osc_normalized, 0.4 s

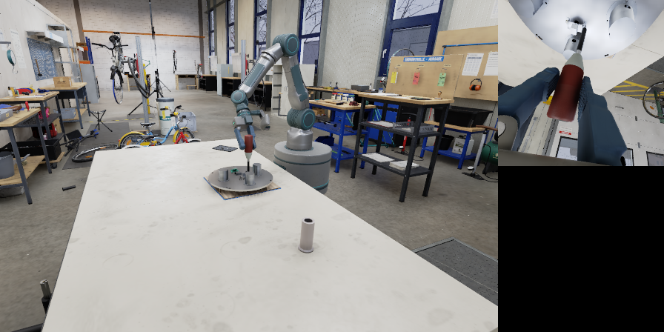R 441 245 188, 0 64 -77, -100 0 0, 37. Base. Camera 941 1381 530, -37 -87 -33, -92 39 1

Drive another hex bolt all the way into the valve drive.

[-0.001, -0.001, -0.025, 0.000, 0.000, 0.000, 0.39, 0.000, 0.000, 0.000]
